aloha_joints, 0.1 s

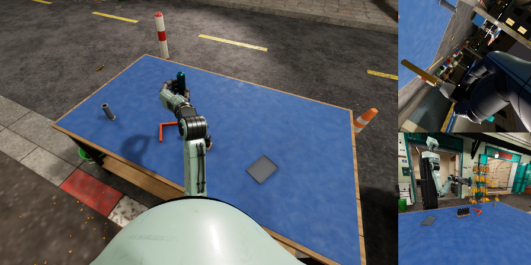R joints 3 11 133 22 -66 -100, 677 13 366, 92 -35 -14, 35 94 -6, 24, tips 19 32 149, 26 75 150, 6 75 150, -16 73 146. Torso joints 607. Base. Camera 105 -8 819, 61 -6 -79, -10 -100 0
[0.058, 0.198, 2.326, 0.376, -1.145, -1.749, 0.21, 0.019, 0.032, 0.149, 0.026, 0.075, 0.150, 0.006, 0.075, 0.150, -0.016, 0.073, 0.146, 0.607, 0.000, 0.000, 0.000]

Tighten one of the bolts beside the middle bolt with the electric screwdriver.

[0.172, 0.116, 2.328, 0.500, -1.102, -1.853, 0.07, 0.019, 0.056, 0.142, 0.027, 0.060, 0.145, 0.006, 0.069, 0.148, -0.016, 0.069, 0.144, 0.607, 0.000, 0.000, 0.000]
